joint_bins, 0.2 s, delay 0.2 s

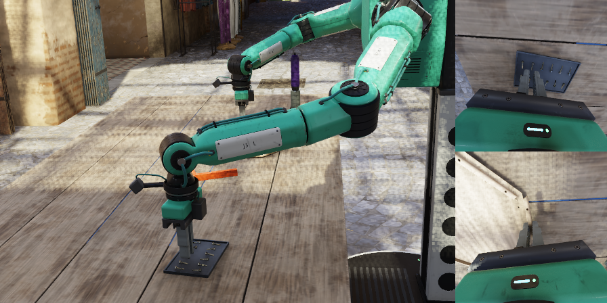R joints 70 48 -91 101 -106 77 -133, 562 -249 41, 0 0 -100, 13 -99 0, 8. L joints 40 63 -36 52 70 -83 153, 546 746 38, 0 0 -100, -12 -99 0, 9. Torso joints 634. Base. Camera 268 1773 589, 17 -94 -31, -99 -16 -5

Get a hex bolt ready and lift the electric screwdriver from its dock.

127 126 127 128 126 128 130 0 129 126 128 125 127 129 126 22 128 128 128 128
